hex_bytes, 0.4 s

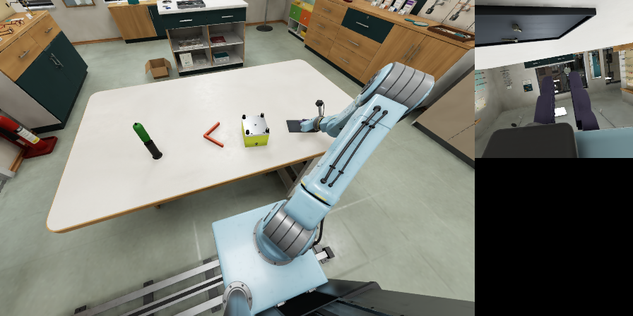R 353 571 648, -40 52 75, -88 1 -48, 17. Base. Camera 1407, 0 81 58, 100 0 0

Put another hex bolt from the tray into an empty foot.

99C67C8FA8F58D08B8C35800800800
